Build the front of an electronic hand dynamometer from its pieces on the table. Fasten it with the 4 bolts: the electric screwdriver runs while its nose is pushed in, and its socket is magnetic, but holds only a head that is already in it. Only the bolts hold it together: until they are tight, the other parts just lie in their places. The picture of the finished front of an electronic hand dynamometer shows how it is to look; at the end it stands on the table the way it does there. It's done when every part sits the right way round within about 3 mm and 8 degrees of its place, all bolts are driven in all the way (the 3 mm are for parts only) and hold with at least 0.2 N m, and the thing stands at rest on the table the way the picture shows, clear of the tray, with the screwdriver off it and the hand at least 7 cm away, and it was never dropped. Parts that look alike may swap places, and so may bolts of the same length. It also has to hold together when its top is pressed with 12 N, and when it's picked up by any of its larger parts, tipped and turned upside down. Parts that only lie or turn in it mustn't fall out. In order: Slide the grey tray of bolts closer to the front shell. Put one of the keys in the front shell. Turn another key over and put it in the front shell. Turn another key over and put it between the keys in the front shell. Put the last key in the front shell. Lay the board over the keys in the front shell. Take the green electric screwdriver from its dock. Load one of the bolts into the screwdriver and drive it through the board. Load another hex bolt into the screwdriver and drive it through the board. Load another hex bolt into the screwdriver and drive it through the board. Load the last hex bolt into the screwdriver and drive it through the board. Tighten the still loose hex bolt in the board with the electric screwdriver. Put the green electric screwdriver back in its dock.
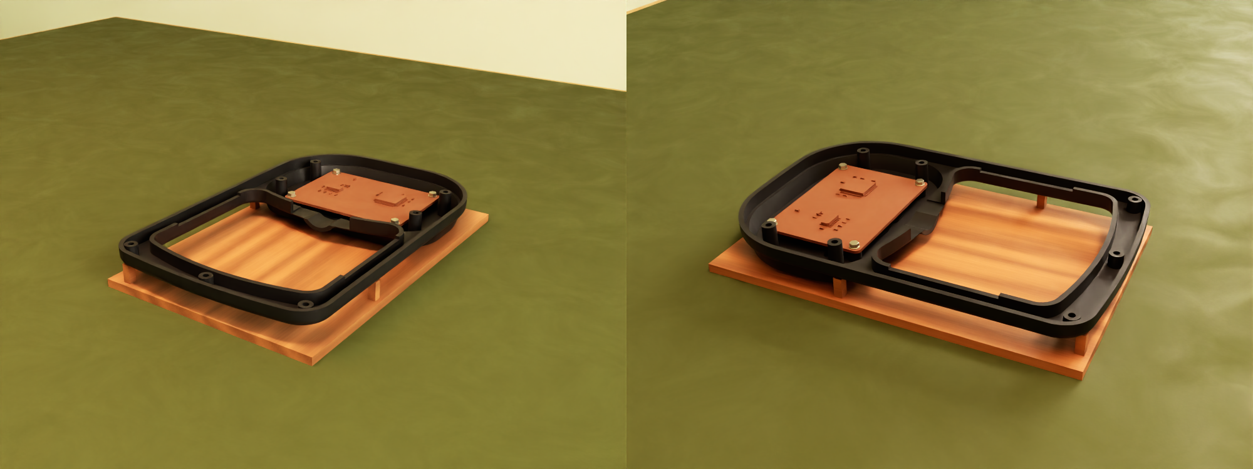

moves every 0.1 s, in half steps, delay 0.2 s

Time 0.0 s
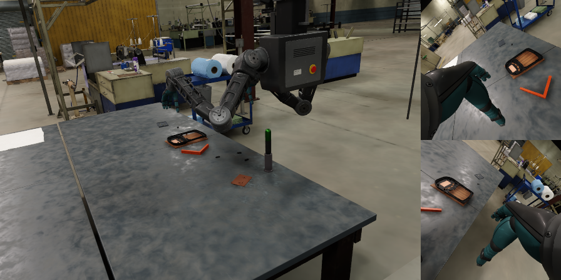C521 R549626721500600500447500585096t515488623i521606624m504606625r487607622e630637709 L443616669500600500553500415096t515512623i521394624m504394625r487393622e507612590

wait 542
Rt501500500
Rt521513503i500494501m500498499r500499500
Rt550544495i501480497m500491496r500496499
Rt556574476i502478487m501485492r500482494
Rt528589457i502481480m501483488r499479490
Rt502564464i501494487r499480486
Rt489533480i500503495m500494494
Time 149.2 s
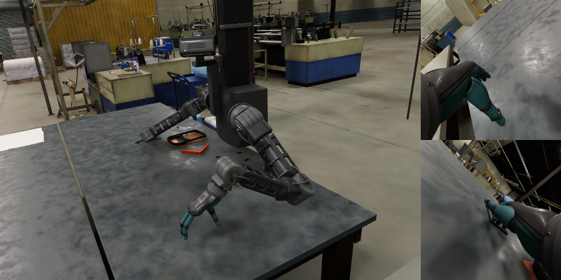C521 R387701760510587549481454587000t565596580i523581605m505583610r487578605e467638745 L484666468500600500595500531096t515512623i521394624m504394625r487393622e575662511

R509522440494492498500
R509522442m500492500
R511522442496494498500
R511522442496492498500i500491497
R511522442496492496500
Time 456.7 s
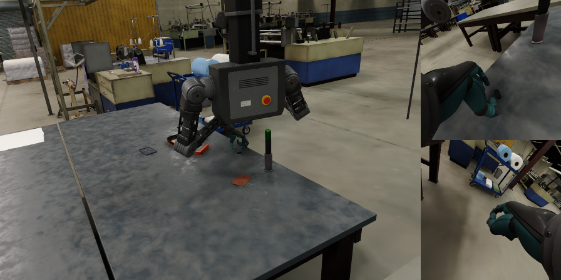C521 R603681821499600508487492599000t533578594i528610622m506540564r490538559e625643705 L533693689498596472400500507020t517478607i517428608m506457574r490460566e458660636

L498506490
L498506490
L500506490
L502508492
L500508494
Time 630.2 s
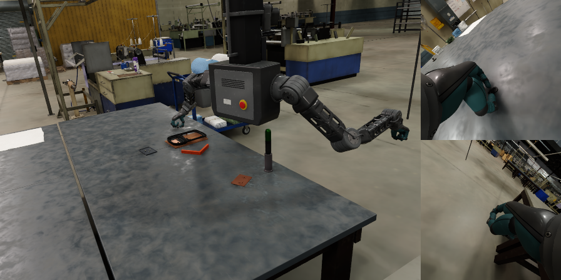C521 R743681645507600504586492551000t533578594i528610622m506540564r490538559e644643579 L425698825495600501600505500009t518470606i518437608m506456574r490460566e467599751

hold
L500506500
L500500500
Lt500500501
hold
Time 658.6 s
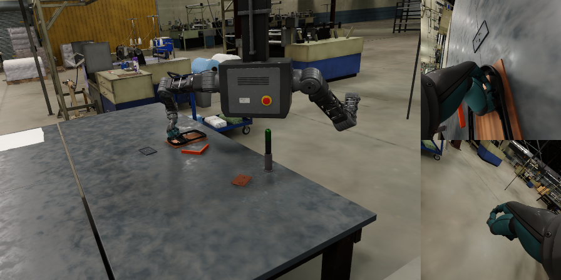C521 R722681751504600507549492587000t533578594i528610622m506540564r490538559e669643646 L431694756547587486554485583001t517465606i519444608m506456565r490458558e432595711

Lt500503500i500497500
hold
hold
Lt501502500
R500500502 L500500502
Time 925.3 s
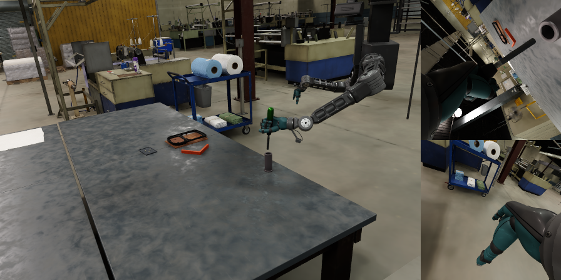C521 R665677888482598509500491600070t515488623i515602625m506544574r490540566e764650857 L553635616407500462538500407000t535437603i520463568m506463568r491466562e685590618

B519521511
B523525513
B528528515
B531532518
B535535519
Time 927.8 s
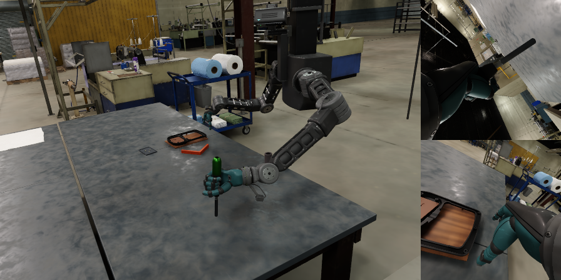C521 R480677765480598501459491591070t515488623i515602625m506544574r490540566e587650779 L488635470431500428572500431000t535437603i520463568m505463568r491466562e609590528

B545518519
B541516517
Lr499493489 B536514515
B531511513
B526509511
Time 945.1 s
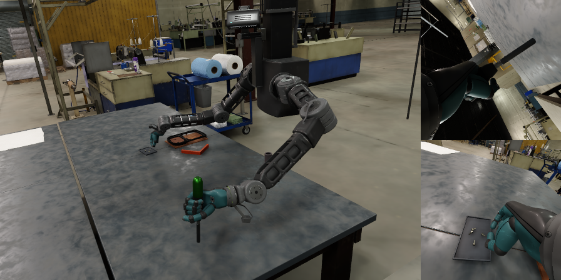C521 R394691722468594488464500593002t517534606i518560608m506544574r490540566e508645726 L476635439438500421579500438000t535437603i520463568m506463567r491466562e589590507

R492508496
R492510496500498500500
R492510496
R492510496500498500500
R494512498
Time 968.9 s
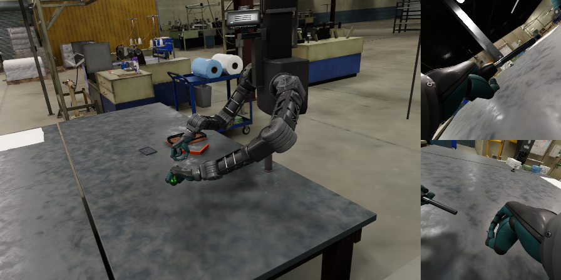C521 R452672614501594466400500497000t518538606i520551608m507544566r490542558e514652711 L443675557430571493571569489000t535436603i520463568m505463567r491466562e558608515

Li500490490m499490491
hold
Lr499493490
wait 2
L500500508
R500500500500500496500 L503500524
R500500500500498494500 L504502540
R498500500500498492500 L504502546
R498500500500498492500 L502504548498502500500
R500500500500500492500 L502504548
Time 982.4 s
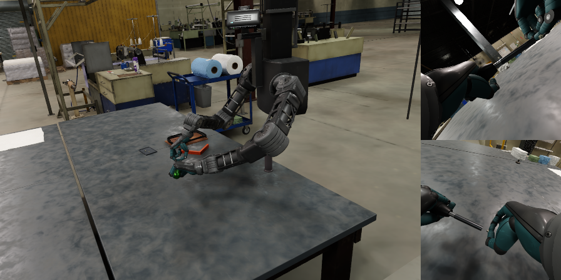C521 R452672614511594467401510495000t518538606i520551608m507544566r490542558e512651710 L444677575430571494571569488000t535436603i520463568m505463568r490467562e552613520

Lm500490491
hold
hold
Lm499490491
hold
hold
Li501490490
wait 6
Lm500490492
Lr499493490
hold
hold
hold
Li500490490
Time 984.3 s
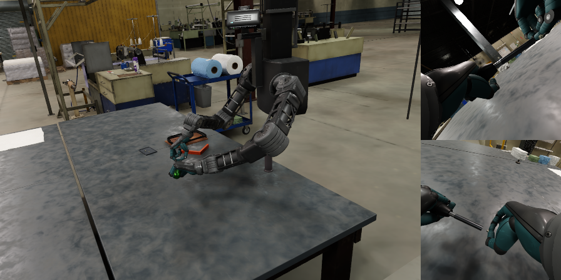C521 R452672614511594467401510495000t518538606i520551608m507544566r490542558e512651710 L444677575430571494571569488000t535436603i520463568m505463568r491467562e552613520

hold
Lm500491491
hold
hold
hold
Lr499493492
Li501491490
hold
hold
hold
Lr500492492
hold
Li501491489
hold
hold
hold
hold
Lm500491490
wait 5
Li502491490
hold
hold
hold
Lm500490491
Li501491490
R500498500t500504498
R502498496t500505498i500496498m500501499r500501499
R502496494500500498500m500501498 Li500491490r499493492
R502496492r500501498
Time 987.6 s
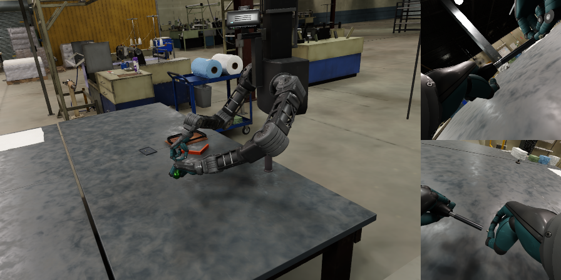C521 R452672614511594467401510495000t518538606i520551608m507544566r490542558e512651710 L444677575430571494571569488000t535436603i520463568m506463568r491466562e552613520

R500496492m500500498
R500498492500502500500
R500498492
R500498494
R498498496
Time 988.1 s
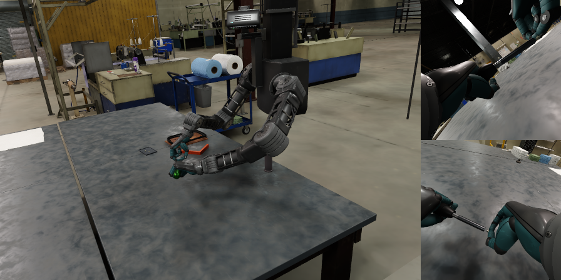C521 R453672612512594467401511496000t518539606i519551608m507545563r490543556e512650708 L444677575430571494571569488000t535436603i520463568m506463568r491467562e552613520

hold
R498500498
R500502496
hold
R502500498
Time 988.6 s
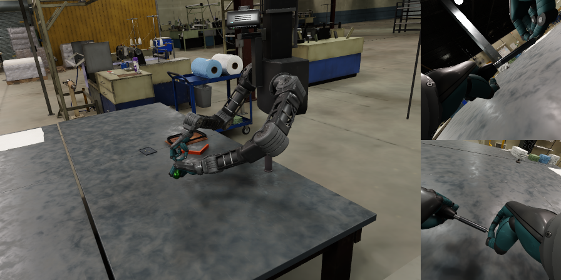C521 R452671611512593467401511496000t518539606i519551608m507545563r490543556e512650707 L444677575430571494571569488000t535436603i520463568m506463568r491467562e552613520

hold
hold
R500498500
Li501491489
R498498500
R496500500
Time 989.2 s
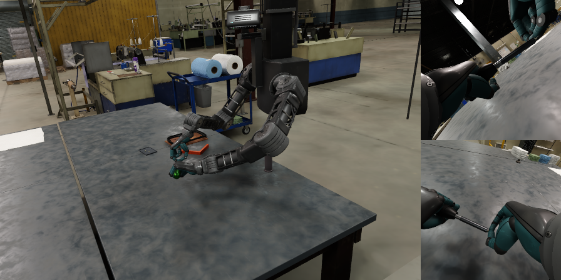C521 R453671611512593466401511496000t517539606i519551608m507545563r490543556e512650707 L444677575430571494571569488000t535436603i520463568m506463568r491467562e552613520

R496502498
hold
hold
hold
R500500498
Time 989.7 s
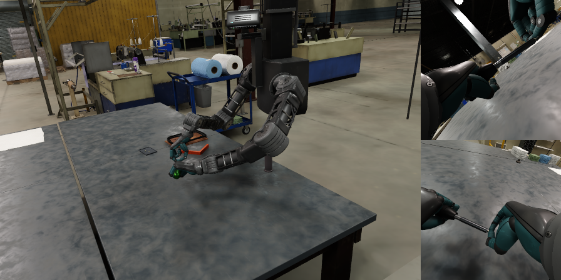C521 R452671611512593467401511496000t517539606i519551608m507545563r490543556e512650706 L444677575430571493572569488000t535436603i520463568m506463568r491467562e552613520

R502500498
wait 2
Lm499491491
hold
R498500498502500496500
R498502498503498486500e486488493
R498500500501496480500e474478499
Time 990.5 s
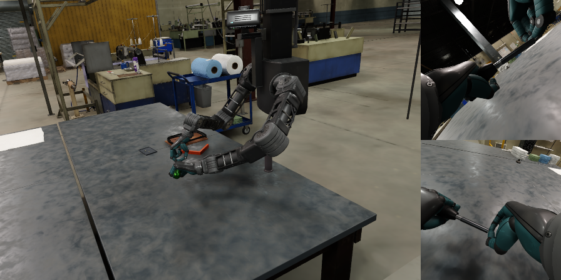C521 R453671610512593466401511496000t517539606i519551608m507545563r490543556e512650706 L444677575430571493571569488000t535436603i520463568m505463568r491467562e552613520

R498498502500498496500e477482515
R500500502499502518500
R504500500499504530500
R506502498499506528500 Lm500491491
R500500498500502506500
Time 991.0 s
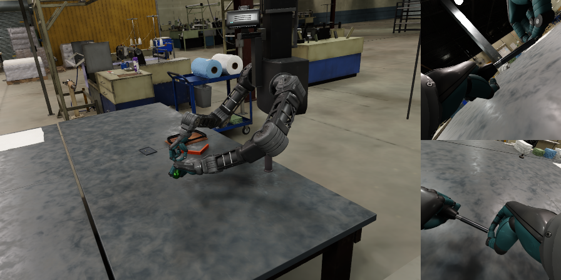C521 R452671611514593467401514495000t517539606i519551608m507545563r490543556e508647708 L444677575430571493571569488000t535436603i520463568m505463568r491467562e551613520

R496500498501498484500e488490493
R494498498501496482500 Lm501490491r500492492
R498498500500498492500
Li502490490
R502502502
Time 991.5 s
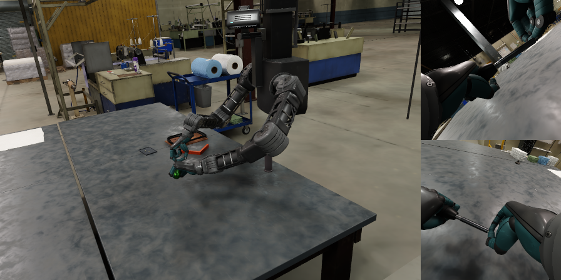C521 R452671610511594467401511496000t517539606i519551608m507545563r490543556e508647708 L444677575430571493571569488000t535436603i520463568m505463568r491467562e552613520

R500500502
hold
Li501491490r499492492
Lm499491491
hold
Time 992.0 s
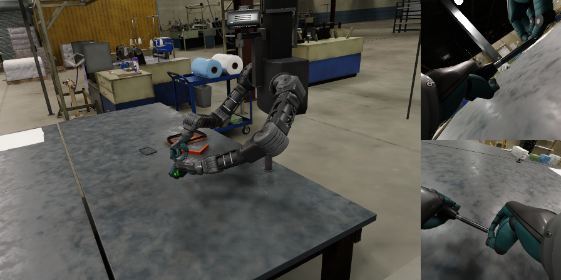C521 R453671611512594467401511496000t517539606i519551608m507545563r490543556e508647708 L444677575430571493571569488000t535436603i520462568m506463568r491466562e552613520

hold
hold
Li500491489
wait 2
Rt500503498i500497498
Rt500501500i500499500
Rt500498500i500502500
Rt500496500i500504500
Rt500494500i499508500m500500501r500500501
Rt500498500m500499505r500498505
Rm500498507r500497506
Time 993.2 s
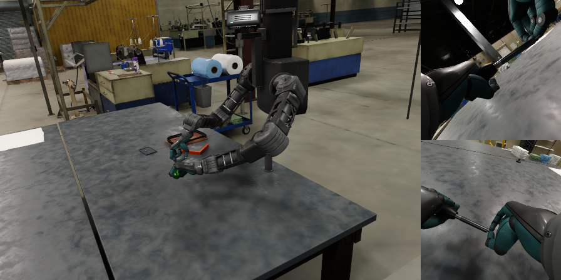C521 R453672611512594467401511496000t518536606i519554608m507545563r490543556e508647708 L444677575430571493571569488000t535436603i520463568m505463568r491466562e552613520

Rm500499507r500498507
Rm500500506r500499505 Lr499492492
Rm500501504 Li501491490
Rm500500502r500500502 Lm501491491
Rm499500501
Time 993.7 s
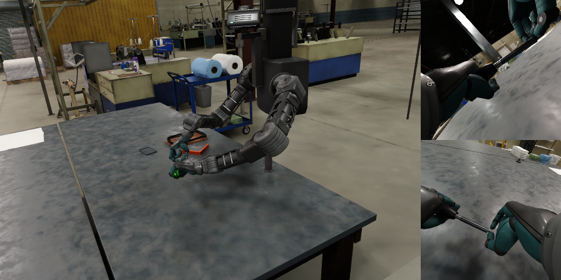C521 R453672611512594467401511496002t518535606i518560608m507543572r490540565e508647709 L444677575430571494571569488000t535436603i520463568m505463568r491466562e552613520

hold
Rm500500501
hold
hold
Lm500491490
hold
hold
Lm499491491
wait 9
Li502491489
Lm500491491
hold
hold
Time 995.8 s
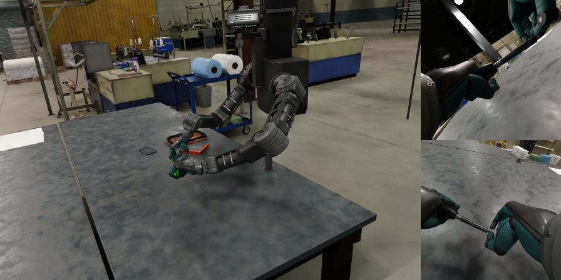C521 R453671611512594467401511496002t518535606i518560608m507543574r490540566e508647708 L444677575430571494571569488000t535436603i520463568m505463567r491467562e552613520

hold
Li501491490
hold
Lr499492493
hold
Lm501490491
Li500491489
hold
hold
Lm500491491
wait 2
Lr500493492
Lm499491491
hold
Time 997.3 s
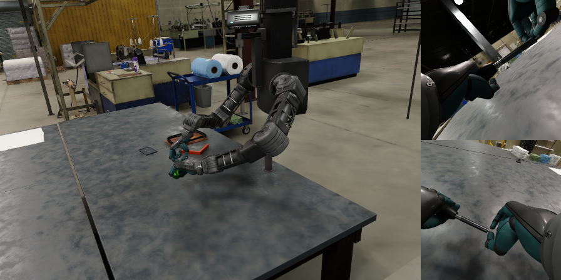C521 R453671611512594467401511496002t518535606i518560608m507543574r490540566e508647708 L444677575430571494571569488000t535436603i520462568m506463568r490466562e552613520

hold
Li501491489
hold
hold
hold
Lm500491491
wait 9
Lm501491491
Li502491490
Lr499493492
hold
hold
hold
Li501491489m499491490
hold
hold
Li500491490
hold
hold
hold
hold
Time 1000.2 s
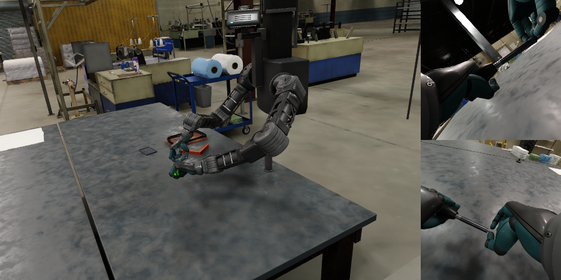C521 R453671611512594467401511496002t518535606i518560608m507543574r490540566e508647708 L444677575430571494571569488000t535436603i520463568m505463567r490467562e552613520

hold
Lm500490491
hold
hold
hold
hold
Li501491489
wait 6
Lr500492492
hold
hold
hold
hold
hold
Li502491490
hold
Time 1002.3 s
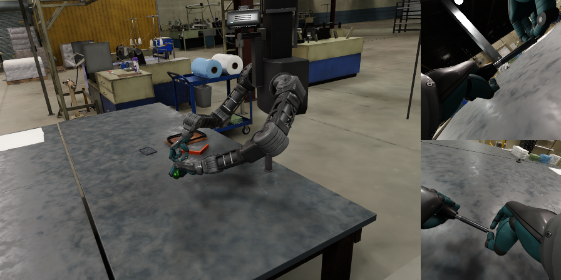C521 R453671611512594467401511496002t518535606i518560608m507543574r490540566e508647708 L444677575430571494571569488000t535436603i520463568m505463567r491466562e552613520

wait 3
Li501491490
L500498496
L500496490
L501496484
L499494482i500491490r499493492
L499494478
L500494468e510486490
L502494460
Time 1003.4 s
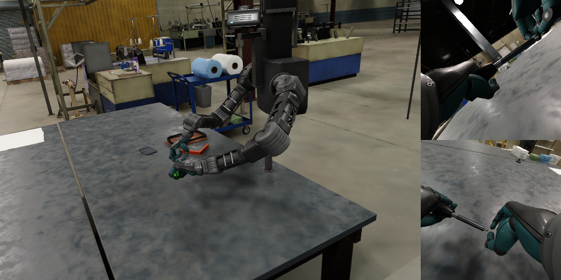C521 R453671611512594467401511496002t518535606i518560608m507543574r490540566e508647708 L444676572430571493572569488000t535436603i520462568m505463568r491466562e553612519

L502492462
L501496474
L499498488
L498498496i501491489
hold
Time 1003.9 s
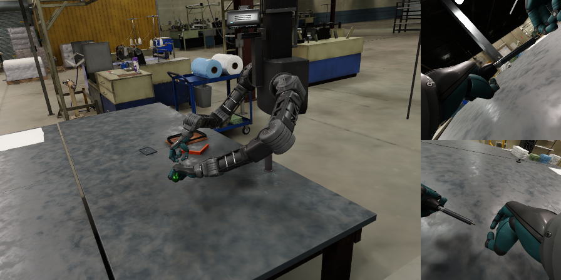C521 R453672611512594467401511496002t518535606i518560608m507543574r490540566e508647709 L445675564430571493572569488000t535436603i520462568m505463568r491467562e556609517

hold
hold
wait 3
B500500499
B500500492
B500500481
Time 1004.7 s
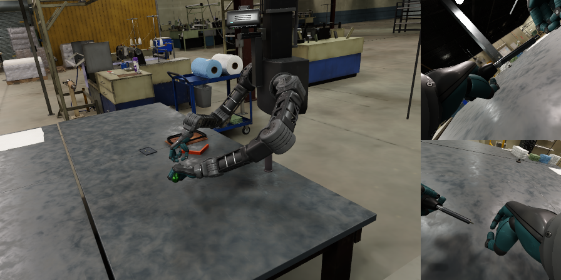C521 R453671611512594467401511496002t518535606i518560608m507543574r490540566e508647709 L444675564430571494571569488000t535436603i520463568m505463567r491467562e557609516

L500498502 B500500469
B500500458
B500500448
B500500439
Lm501491491 B500500431
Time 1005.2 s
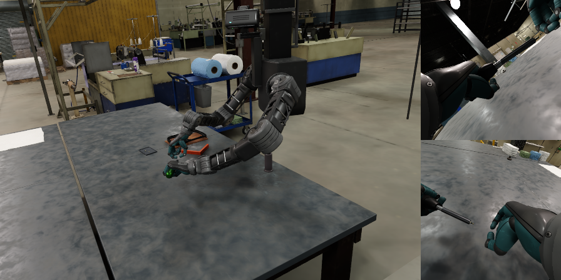C521 R449671624509594466401511506002t518535606i518560608m507543574r490540566e513647714 L436675578430571501570569481000t535436603i520463568m505463567r491467562e546609519

B500500425
B500500421
Lr499492493 B500500419
B500500419
Lm500490491 B500500421
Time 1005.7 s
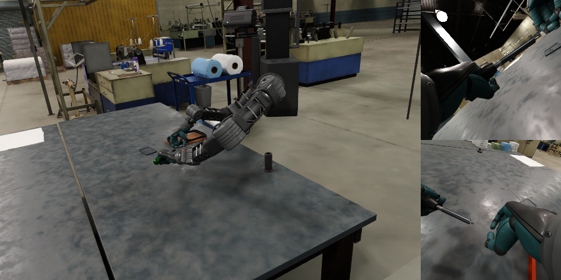C521 R447671660500594465406511532002t518535606i518560608m507543574r490540566e531647730 L422675619432571519562569463000t535436603i520463568m506463567r491467562e514609532

B500500424
Lm499491491 B500500429
B500500436
B500500445
B500500455
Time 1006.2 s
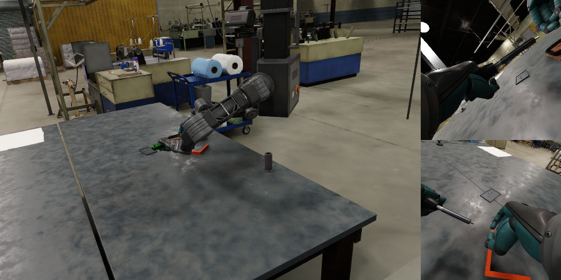C521 R453671694491594466417511554002t518535606i518560608m507543574r490540566e555647741 L419675660439571535551569449000t535436603i520462568m506463568r490466562e483609556

B500500466
B500500477
B500500489
Li502491490
Lr499493492
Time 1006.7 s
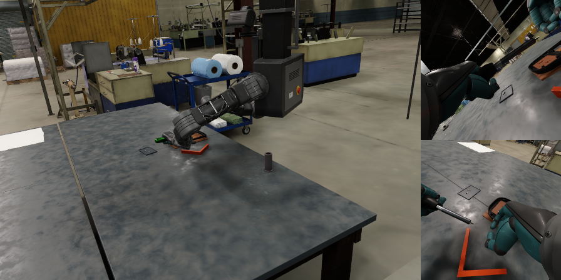C521 R461671713486594468426511567002t518535606i518560608m507543574r490540566e569647744 L423675685446571544543569441000t535436603i520463568m505463568r490466562e470609573

hold
hold
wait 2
Li501491489r500492492
hold
hold
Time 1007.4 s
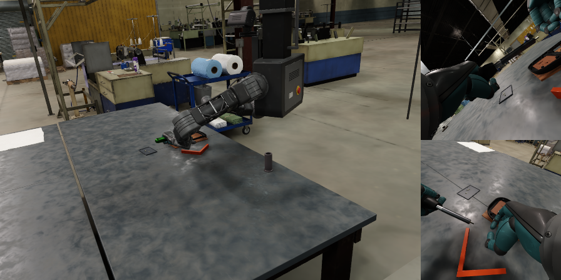C521 R461672713486594468426511567002t518535606i518560608m507543574r490540566e569647744 L423675685446571544543569441000t535436603i520463568m505463568r490466562e469609573

hold
hold
Li500491490
Lm500491491
hold
hold
hold
hold
hold
hold
hold
Li501491489
hold
hold
Lr499493492
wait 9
R500500510 L502494506494498504500i502491490
R501502522500498502500 L505490514488498507500m501491491
R502504538502496502500 L507484530481496511500
R504506550502494502500 L508482538475494515500
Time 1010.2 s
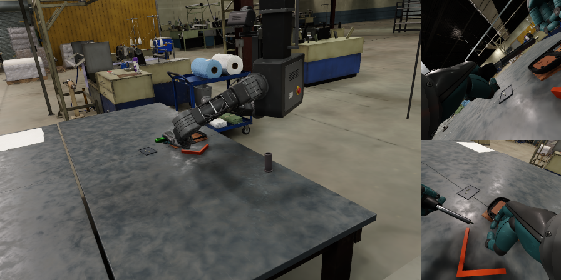C521 R461672714486594468426511567002t518535606i518560608m507543574r490540566e570647744 L423675685445571543542568441000t535436603i520463568m505463567r491466562e469609573

R501504556502494502500 L510478545471492519500r499492493
R503504558502494502500 L512476545469492519500m500491491
R501504558502494502500 L512474547469492519500i501491490e479490561
R501504558502494502500 L510474545469494519500m499491491
R501502558500494504500 L510476547469494521500
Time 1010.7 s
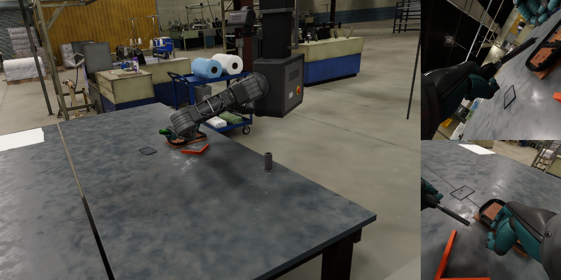C521 R462673726486594469423509563002t518535606i518560608m507543574r490540566e574646750 L424670694433570524536560429000t535436603i521462568m506463567r491466562e465609584

R503504556500494504500 L508476546469492521500i500491489
R503508558502494502500 L510478547469492519500
R501506558502494502500e515484525 L510478545469492519500e494488576
R501506558502494502500 L510478545469492519500
R501506558502494502500 L510476547469492519500
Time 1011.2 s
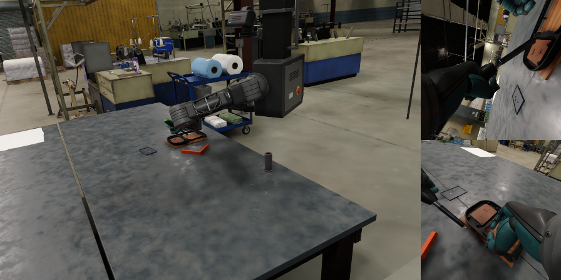C521 R463674741485594469419507559002t518535606i518560608m507543574r490540566e579644756 L426664705420560502532544416000t535436603i520462568m505463567r490466562e462607601

R501508558502494504500 L512478547471494519500
R501508558502494504500 L510478547471494521500
R503506558502494502500 L508480544469492521500
R505504558502494502500 L508480544469492519500e518490577
R505504558502494504500 L508480544471492519500r500493492
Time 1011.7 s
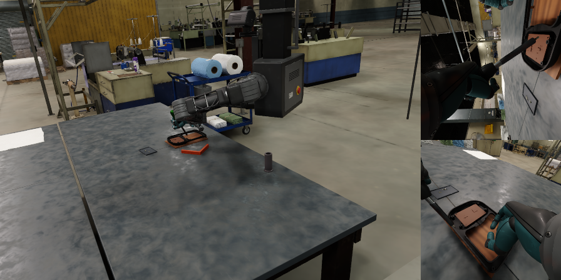C521 R463676756485594469416504554002t518535606i518560608m507543574r490540566e582641762 L429658716411541482531526408000t535436603i520462568m505463567r490466562e463605621

R503506556500494504500 L506480542471494519500
R503508556500494502500 L506486538471494519500
R501508556502494502500 L504490532471492519500i501491490
R500506544 L507500530477494513500
R503504528502498502500 L507508528486496507500
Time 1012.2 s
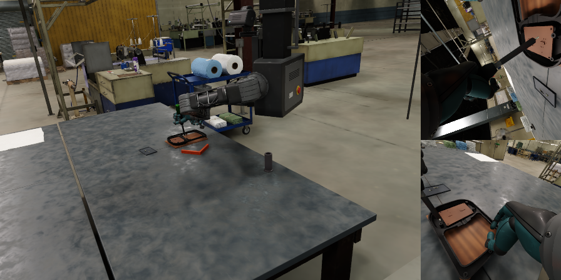C521 R464678771484594469413502549002t518535606i518560608m507543574r490540566e584637766 L430652727407517468534506406000t535436603i520462568m505463567r491466561e469604639

R501502512 L503520518494498504500
L502528508e515512517
L500524500
Lr499492493
hold
